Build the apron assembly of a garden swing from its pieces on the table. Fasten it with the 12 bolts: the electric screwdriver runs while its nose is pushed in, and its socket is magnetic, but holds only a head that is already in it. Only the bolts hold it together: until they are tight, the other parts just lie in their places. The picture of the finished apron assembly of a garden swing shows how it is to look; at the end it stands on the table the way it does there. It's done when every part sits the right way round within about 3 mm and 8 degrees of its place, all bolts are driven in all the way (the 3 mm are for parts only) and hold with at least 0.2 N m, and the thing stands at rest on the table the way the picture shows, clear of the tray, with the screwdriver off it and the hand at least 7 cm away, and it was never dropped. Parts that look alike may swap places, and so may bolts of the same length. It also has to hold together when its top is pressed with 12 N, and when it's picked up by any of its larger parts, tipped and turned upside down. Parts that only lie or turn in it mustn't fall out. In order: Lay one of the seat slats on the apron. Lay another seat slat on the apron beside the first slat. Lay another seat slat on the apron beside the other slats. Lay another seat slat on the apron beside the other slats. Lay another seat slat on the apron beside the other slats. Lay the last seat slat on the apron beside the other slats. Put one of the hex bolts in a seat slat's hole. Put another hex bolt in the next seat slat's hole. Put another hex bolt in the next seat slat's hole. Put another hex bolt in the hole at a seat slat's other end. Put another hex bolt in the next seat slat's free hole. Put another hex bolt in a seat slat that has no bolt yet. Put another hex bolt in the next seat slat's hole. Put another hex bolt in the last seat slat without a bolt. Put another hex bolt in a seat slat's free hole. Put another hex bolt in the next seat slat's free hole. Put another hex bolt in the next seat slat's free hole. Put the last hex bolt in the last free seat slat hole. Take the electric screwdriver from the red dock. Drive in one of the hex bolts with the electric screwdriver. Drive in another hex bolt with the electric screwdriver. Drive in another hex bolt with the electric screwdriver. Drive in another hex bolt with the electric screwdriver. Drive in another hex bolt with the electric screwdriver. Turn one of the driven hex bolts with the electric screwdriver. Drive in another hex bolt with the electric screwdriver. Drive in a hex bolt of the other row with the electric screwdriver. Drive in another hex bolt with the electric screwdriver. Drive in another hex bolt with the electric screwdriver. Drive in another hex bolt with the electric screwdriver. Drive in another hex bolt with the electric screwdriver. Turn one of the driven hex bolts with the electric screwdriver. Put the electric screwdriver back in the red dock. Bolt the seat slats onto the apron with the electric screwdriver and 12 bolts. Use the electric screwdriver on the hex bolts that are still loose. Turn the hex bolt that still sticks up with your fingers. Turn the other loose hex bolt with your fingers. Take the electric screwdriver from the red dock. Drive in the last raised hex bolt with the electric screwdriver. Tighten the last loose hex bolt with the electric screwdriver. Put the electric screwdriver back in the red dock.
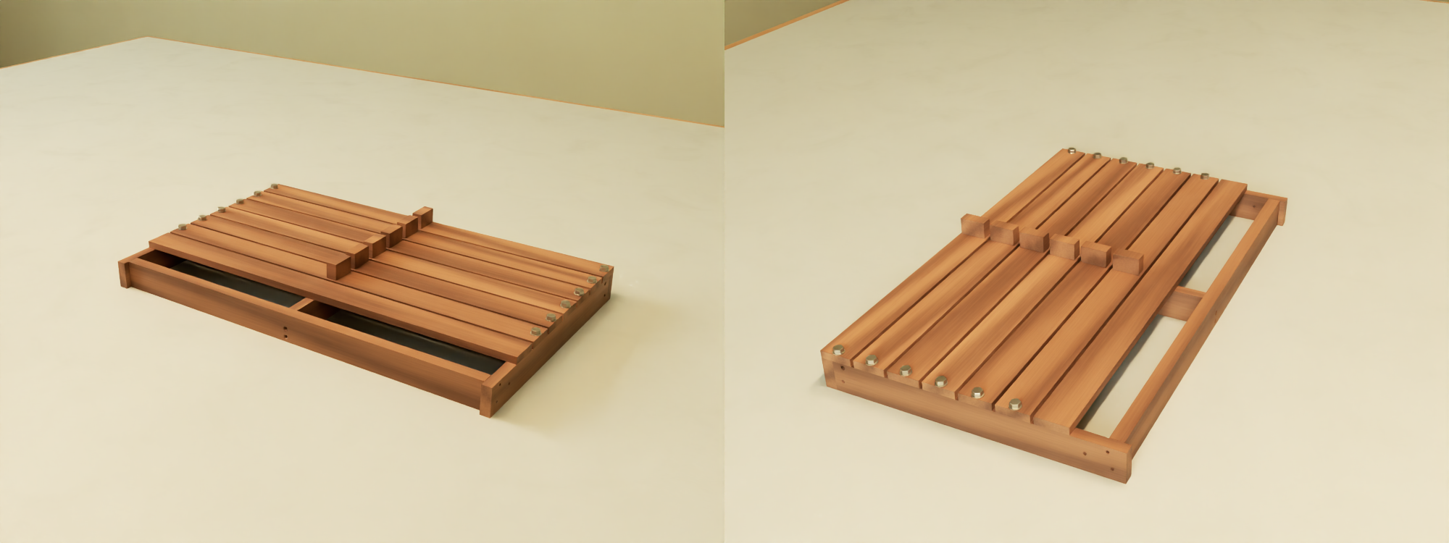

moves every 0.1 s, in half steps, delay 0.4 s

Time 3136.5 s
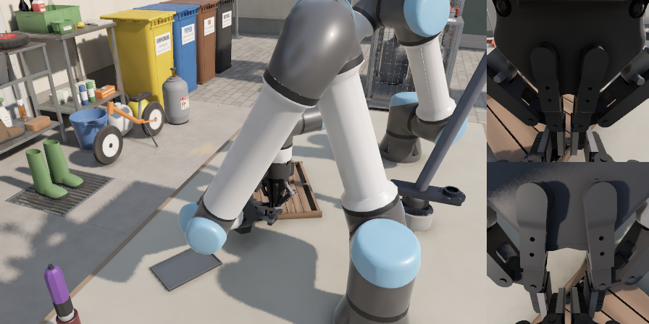C528 R520663488498600500431499572005 L519662487567534566570500429030

hold
hold
hold
hold
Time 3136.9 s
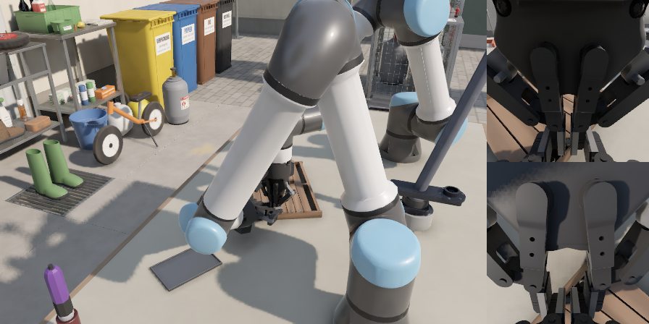C528 R520663488498600500431499572005 L519662487567534566570500429030

hold
hold
hold
hold
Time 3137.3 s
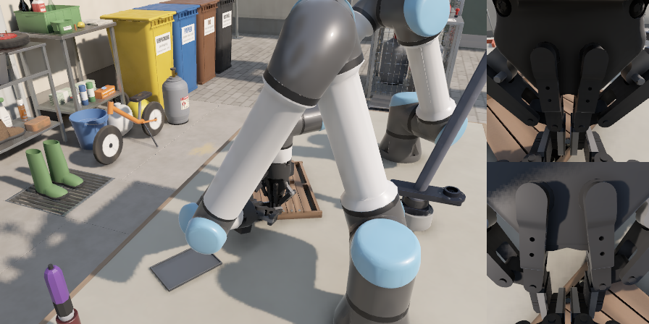C528 R520663488498600500431499572005 L519662487567534566570500429030

hold
hold
hold
hold
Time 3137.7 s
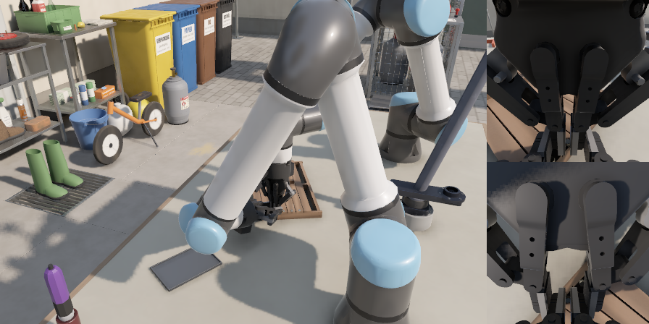C528 R520663488498600500431499572005 L519662487567534566570500429030

hold
hold
hold
hold
